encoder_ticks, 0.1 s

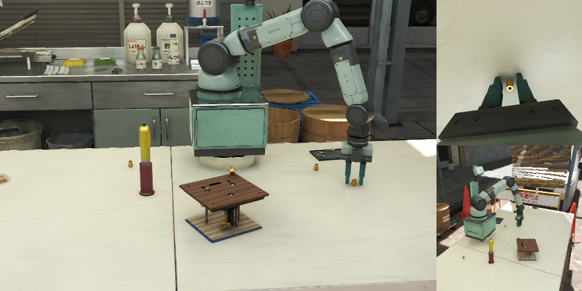R joints -62 60 -4 99 10 21 70, 255 386 18, 0 0 -100, 34 94 0, 32. Camera 1838 -210 707, -94 9 -33, 9 100 1
1345,2733,1999,3172,2165,2290,2845,32

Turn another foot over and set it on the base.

1345,2735,1999,3172,2165,2289,2845,32
